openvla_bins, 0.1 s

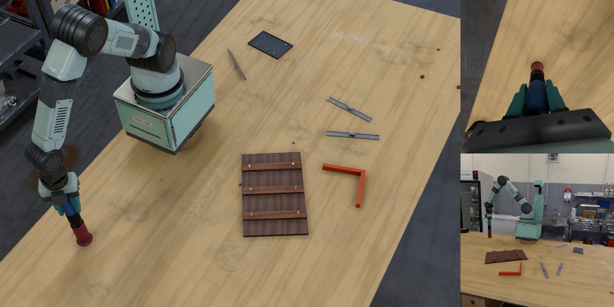R -442 150 1607, 7 64 77, 98 -17 6, 36. Camera 1465, -6 -64 -77

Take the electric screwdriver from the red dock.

128 124 124 128 128 128 0
